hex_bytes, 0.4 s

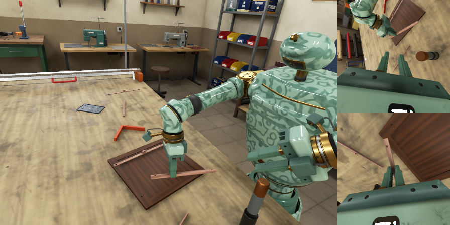R 52 488 515, 7 98 -19, -18 20 96, 8. L 233 299 368, -64 64 43, 64 75 -16, 26. Base. Camera 598, 4 45 89, 100 -8 0

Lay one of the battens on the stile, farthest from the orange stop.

7FF8A8A175DE7D728EFFF800800800800800800C28800800800
